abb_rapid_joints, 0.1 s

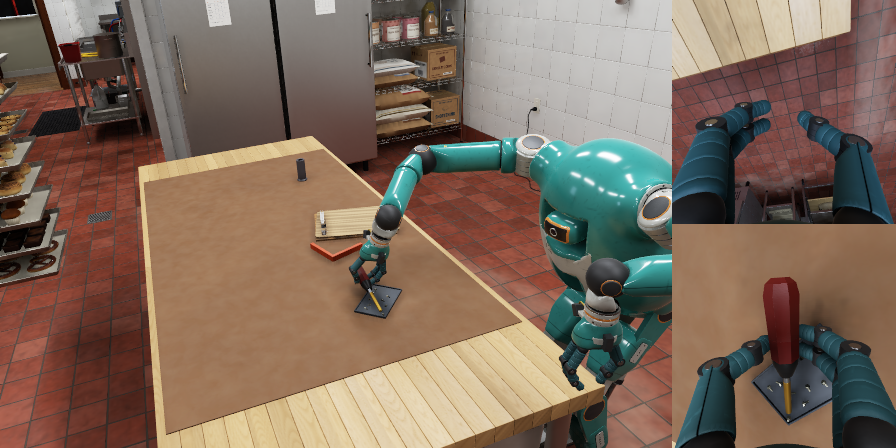R joints 100 58 -81 85 68 -80 -129, 631 -258 807, 26 -26 -93, -97 -9 -25, 24, tips 0 -21 145, 12 21 146, -12 21 146. L joints 70 105 -47 118 -79 81 -161, 411 399 893, 0 0 -100, -96 27 0, 29, tips 0 24 145, 12 -22 146, -12 -23 146. Torso joints 401. Base. Camera 1093 1001 1669, -26 -85 -45, -94 33 -7
T_ROB_R: MoveAbsJ [100.0,57.6,-80.6,85.1,67.9,-80.4,-129.1], vmax, fine, tool0;
T_ROB_R: g_MoveTo 24.3;
T_ROB_R: Set_thumb [0.0,-20.7,144.7];
T_ROB_R: Set_index [11.5,20.6,146.0];
T_ROB_R: Set_middle [-11.5,20.7,146.1];
T_ROB_L: MoveAbsJ [69.6,105.3,-47.2,117.7,-78.7,80.5,-160.8], vmax, fine, tool0;
T_ROB_L: g_MoveTo 29.3;
T_ROB_L: Set_thumb [0.0,23.9,145.5];
T_ROB_L: Set_index [11.5,-22.3,146.4];
T_ROB_L: Set_middle [-11.5,-22.7,146.4];
Set_torso [401.1];
Set_base [0.0,0.0,0.0];

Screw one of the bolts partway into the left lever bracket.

T_ROB_R: MoveAbsJ [100.2,56.8,-80.6,84.8,67.8,-80.7,-128.7], vmax, fine, tool0;
T_ROB_R: g_MoveTo 9.6;
T_ROB_R: Set_thumb [0.0,1.1,135.3];
T_ROB_R: Set_index [11.5,2.7,139.1];
T_ROB_R: Set_middle [-11.5,3.1,139.9];
T_ROB_L: MoveAbsJ [69.6,105.4,-47.2,117.6,-78.6,80.5,-160.9], vmax, fine, tool0;
T_ROB_L: Set_thumb [0.0,23.8,145.5];
T_ROB_L: Set_index [11.5,-23.2,146.3];
T_ROB_L: Set_middle [-11.5,-22.8,146.4];
Set_base [-0.1,-0.1,0.0];
